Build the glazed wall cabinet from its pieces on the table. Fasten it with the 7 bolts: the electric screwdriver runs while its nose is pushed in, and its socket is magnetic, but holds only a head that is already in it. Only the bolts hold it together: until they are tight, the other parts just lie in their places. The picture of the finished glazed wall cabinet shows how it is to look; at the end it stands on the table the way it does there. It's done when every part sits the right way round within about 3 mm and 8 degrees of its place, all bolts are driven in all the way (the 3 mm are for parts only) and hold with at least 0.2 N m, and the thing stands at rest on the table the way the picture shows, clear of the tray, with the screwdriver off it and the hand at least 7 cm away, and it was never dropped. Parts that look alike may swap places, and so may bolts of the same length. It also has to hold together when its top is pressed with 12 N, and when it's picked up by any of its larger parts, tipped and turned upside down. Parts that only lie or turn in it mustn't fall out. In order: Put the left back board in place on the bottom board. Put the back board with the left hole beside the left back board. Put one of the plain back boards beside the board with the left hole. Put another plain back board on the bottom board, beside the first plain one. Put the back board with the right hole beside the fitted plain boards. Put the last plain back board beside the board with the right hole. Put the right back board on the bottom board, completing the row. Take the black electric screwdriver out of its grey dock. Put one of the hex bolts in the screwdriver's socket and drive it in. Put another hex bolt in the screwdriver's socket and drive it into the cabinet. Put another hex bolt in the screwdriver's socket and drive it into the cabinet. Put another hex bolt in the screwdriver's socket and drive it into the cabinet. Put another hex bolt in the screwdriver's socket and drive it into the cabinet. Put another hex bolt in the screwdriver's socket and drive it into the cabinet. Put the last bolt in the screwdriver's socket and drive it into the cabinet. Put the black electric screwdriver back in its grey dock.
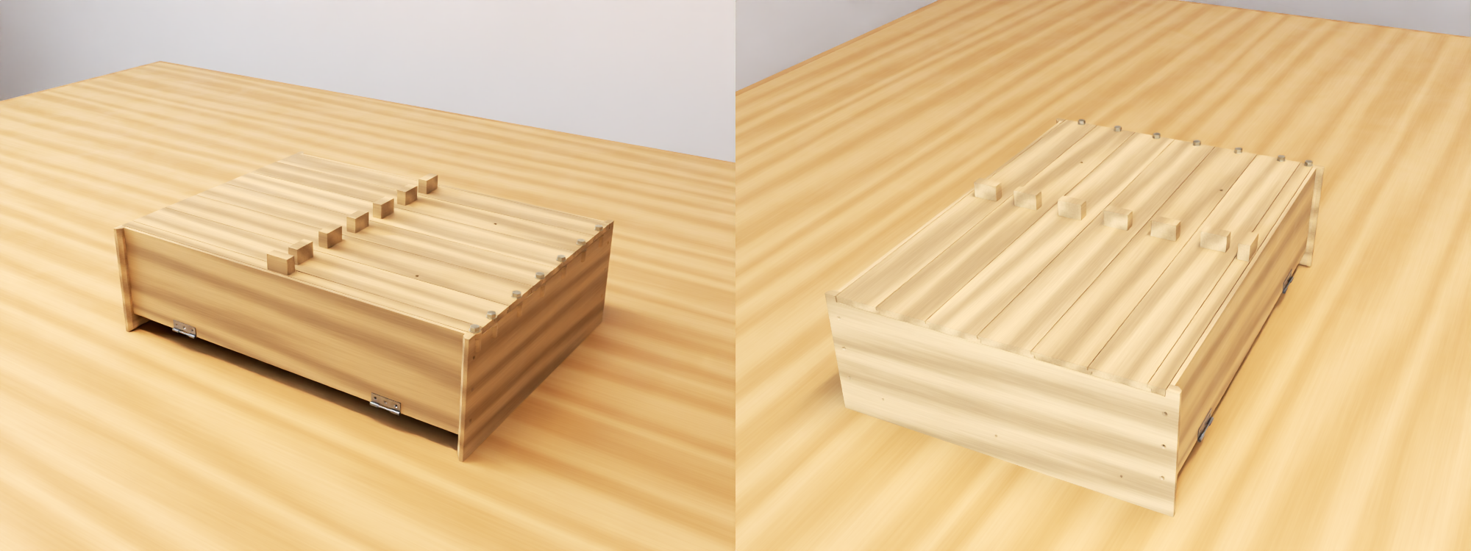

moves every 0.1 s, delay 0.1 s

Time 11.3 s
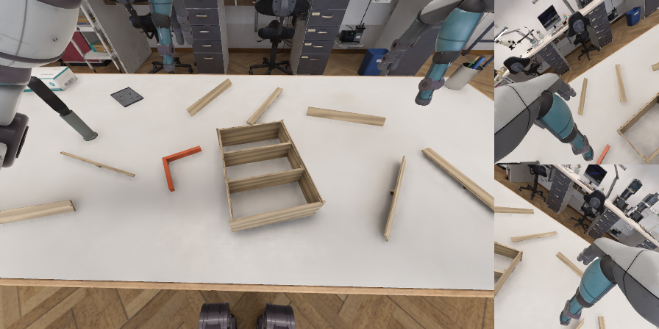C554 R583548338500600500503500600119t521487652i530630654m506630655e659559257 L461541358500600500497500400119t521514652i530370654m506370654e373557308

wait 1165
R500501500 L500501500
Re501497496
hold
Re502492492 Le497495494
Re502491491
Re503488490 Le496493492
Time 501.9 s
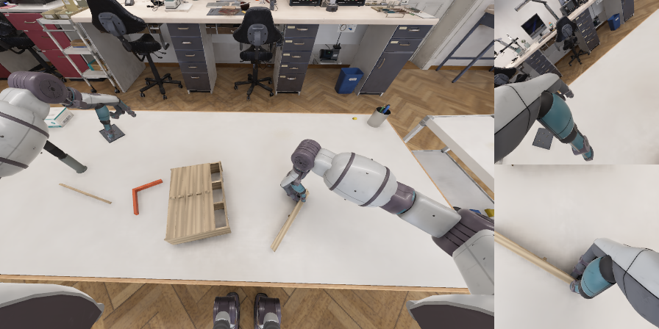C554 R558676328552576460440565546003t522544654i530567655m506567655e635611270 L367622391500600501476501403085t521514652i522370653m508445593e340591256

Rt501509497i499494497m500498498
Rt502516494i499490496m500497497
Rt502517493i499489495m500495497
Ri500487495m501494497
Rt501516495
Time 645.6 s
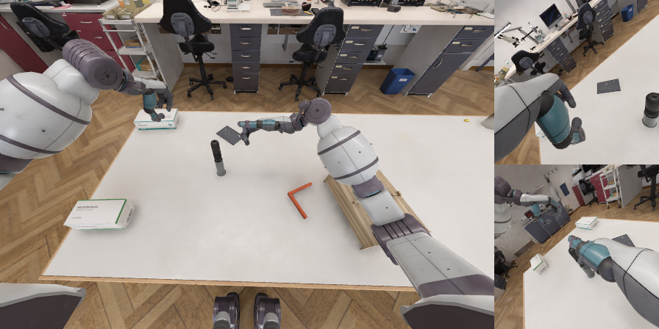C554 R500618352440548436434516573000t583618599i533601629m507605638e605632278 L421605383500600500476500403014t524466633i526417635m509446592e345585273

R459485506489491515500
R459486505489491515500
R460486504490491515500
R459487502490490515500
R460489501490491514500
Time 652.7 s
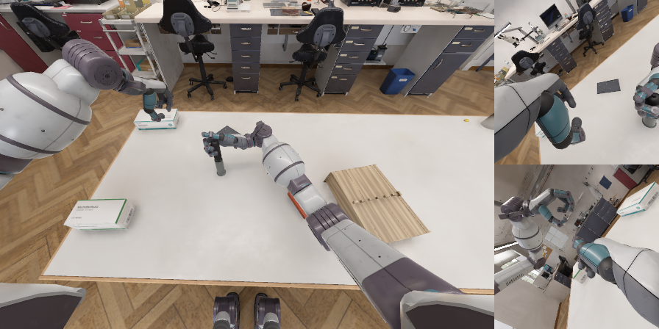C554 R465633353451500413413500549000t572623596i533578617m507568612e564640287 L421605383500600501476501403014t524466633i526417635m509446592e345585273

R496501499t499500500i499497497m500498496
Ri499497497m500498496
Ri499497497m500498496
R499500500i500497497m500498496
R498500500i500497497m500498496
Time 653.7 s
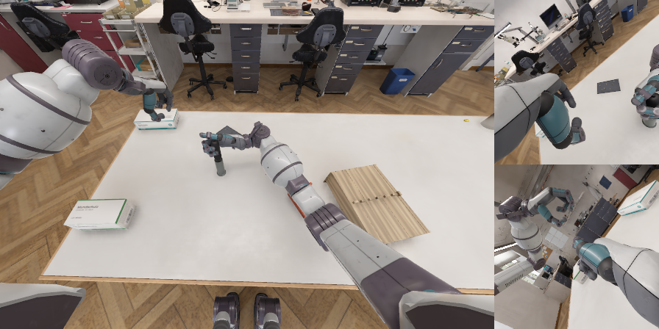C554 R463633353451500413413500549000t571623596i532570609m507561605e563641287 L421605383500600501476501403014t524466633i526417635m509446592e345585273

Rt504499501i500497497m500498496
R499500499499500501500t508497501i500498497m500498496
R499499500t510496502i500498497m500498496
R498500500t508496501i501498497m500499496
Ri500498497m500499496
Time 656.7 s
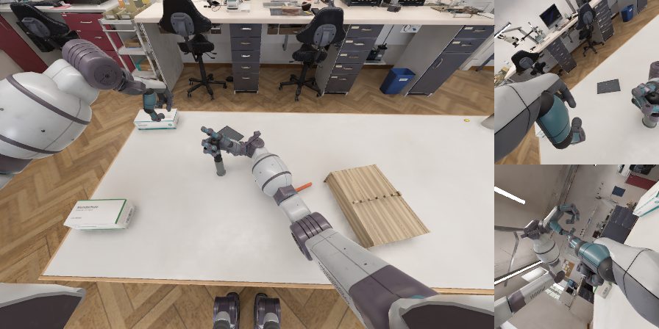C554 R460628352454472415415485551000t586616598i531555598m507543584e551645281 L421605383500600500476500403014t524466633i526417635m509446592e345585273

Rm500501495
Ri501499496m500501495
hold
Ri500499495m500501495
hold
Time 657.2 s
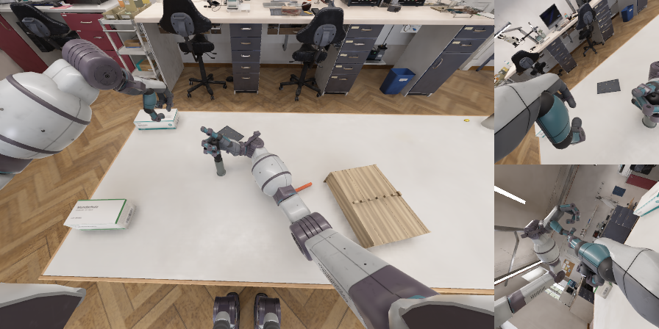C554 R460628352455472415415484551000t586616598i531554598m508542582e551645281 L421605383500600500476500403014t524466633i526417635m509446592e345585273

Rm500501495
hold
Ri501499495m500501495
hold
hold
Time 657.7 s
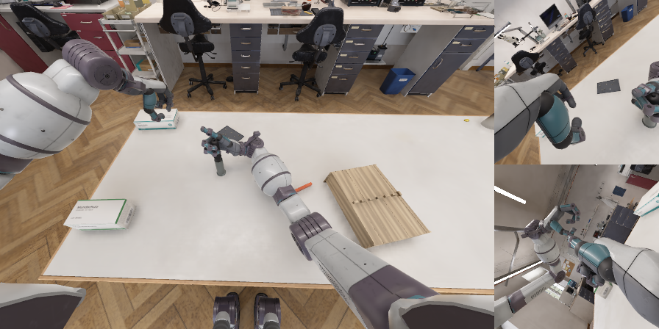C554 R460628352455472415415484550000t586616598i531553597m508541581e551645281 L421605383500600500476500403014t524466633i526417635m509446592e345585273

Rm500501495
hold
hold
Rm499501495
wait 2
Rm500501495
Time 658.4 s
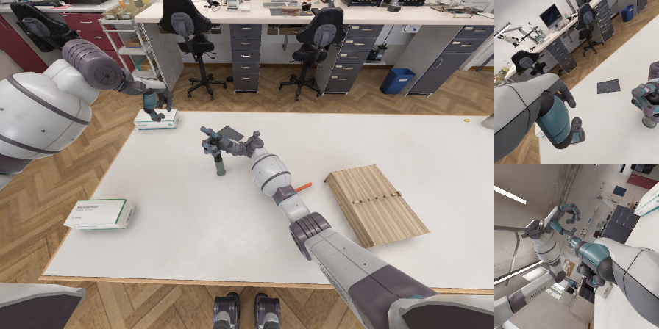C554 R460628352455472415415484550000t586616598i531552596m508540581e550645281 L421605383500600500476500403014t524466633i526417635m509446592e345585273

hold
hold
Ri500499495
hold
Rm500502495
hold
Rm500502495
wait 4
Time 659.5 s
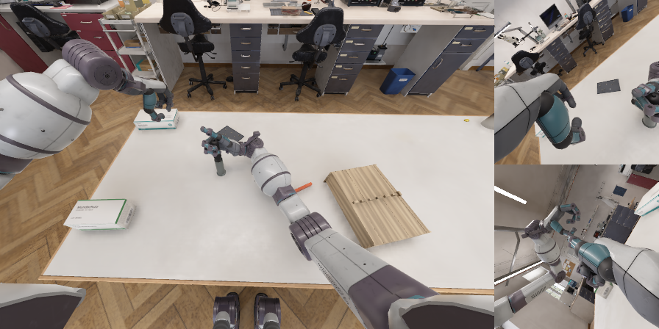C554 R459628352455472415415484550000t586616598i531551596m508540580e550645281 L421605383500600500476501403014t524466633i526417635m509446592e345585273

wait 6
R500497499
R500495498
R500490498501500501500
R499486498502500500500
R500478498
R500471499
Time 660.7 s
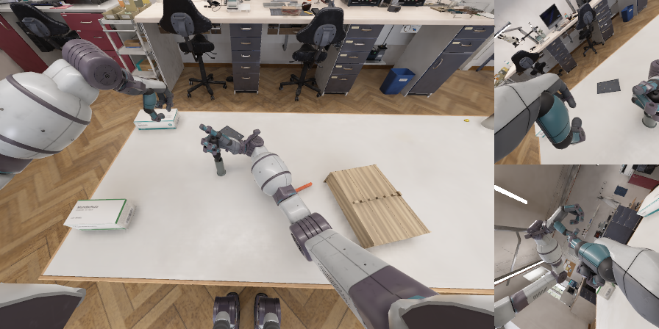C554 R459623351455472415415483550000t586616598i531551596m508540580e551645281 L421605383500600501476501403014t524466633i526417635m509446592e345585273

R501460500e507497505
R501452501
R501447500e519490514
R501449499e521489515
R502465499
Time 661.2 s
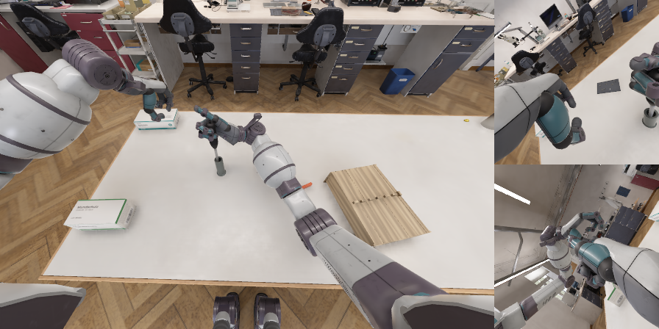C554 R460600351456473415415483550000t586616598i531551596m508540580e558642286 L421605383500600501476501403014t524466633i526417635m509446592e345585273

R501485500i500500495
hold
hold
hold
R500499499501500500500
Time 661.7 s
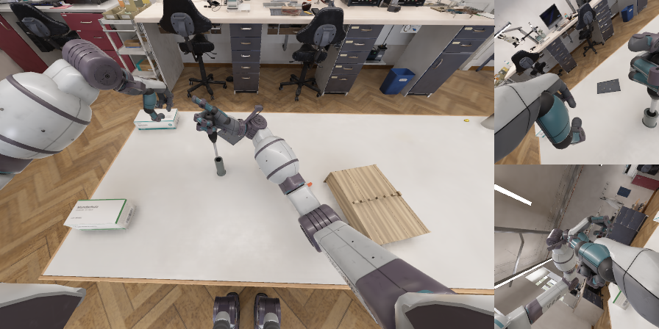C554 R460596351456472415415483550000t586616598i531551596m508540580e558641287 L421605383500600500476501403014t524466633i526417635m509446592e345585273

hold
hold
hold
R500500500
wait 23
R500493502
R500484505
R500471511
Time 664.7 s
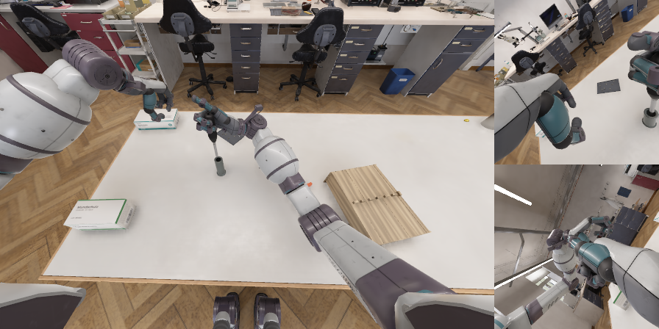C554 R460593352456472415415483550000t586616598i531551596m508540580e558641288 L421605383500600500476501403014t524466633i526417635m509446592e345585273

R499462516
R500462516
R500470512e500486518
R501484506
R501492502
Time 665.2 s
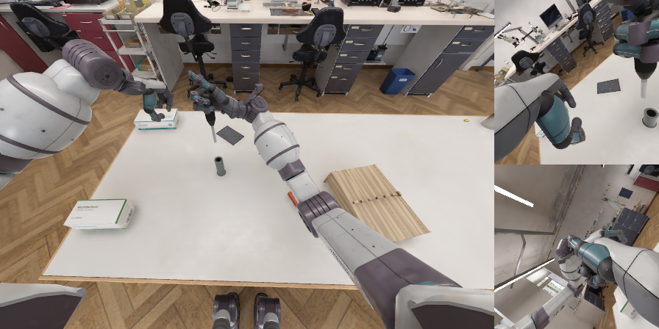C554 R460579359456473415415483550000t586616598i531551596m508540580e557634296 L421605383500600500476500403014t524466633i526417635m509446592e345585273

R500498500
hold
hold
hold
B500498500
B500494500
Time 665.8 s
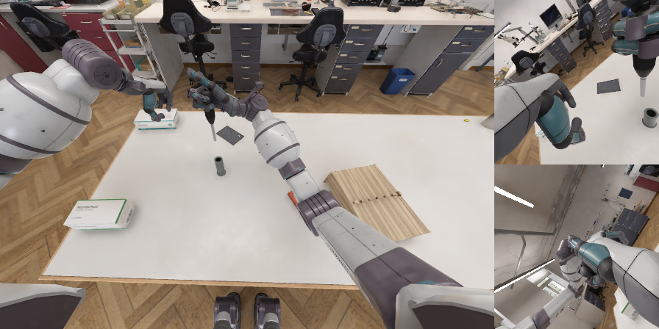C554 R460578359456472415415483550000t586616598i531551596m508540580e557634296 L421605383500600500476501403014t524466633i526417635m509446592e345585273

B500488500
B499482500
B499476500
B499472500
B499468500
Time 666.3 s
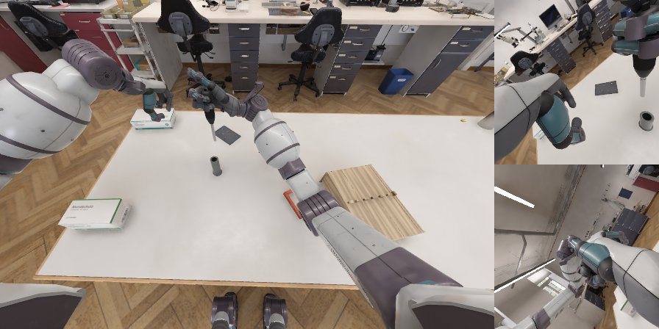C554 R460578359456472415415483550000t586616598i531551596m508540580e559634296 L421605383500600500476501403014t524466633i526417635m509446592e347585273

B499465500
B499463500
B499461500
B499460500
B499460501
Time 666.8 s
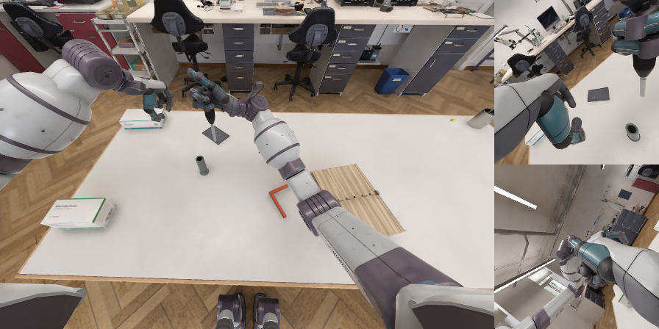C554 R460578359456472415415483550000t586616598i531551596m508540580e559634296 L421605383500600500476501403014t524466633i526417635m509446592e347585273

B499462501
B499464500
B499466500
B499469500
B499473500
